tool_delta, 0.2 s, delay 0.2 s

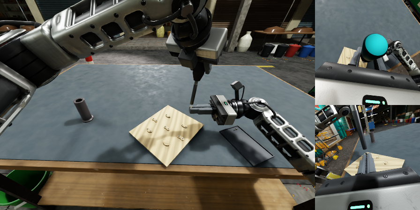R 126 271 328, -100 6 5, 5 0 100, 2. L 121 119 334, 43 71 56, 79 0 -61, 34. Base. Camera 381, 0 61 80, 100 0 0

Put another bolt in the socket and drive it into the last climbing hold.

R500500500500500500502 L491500509500500500466 B500500500
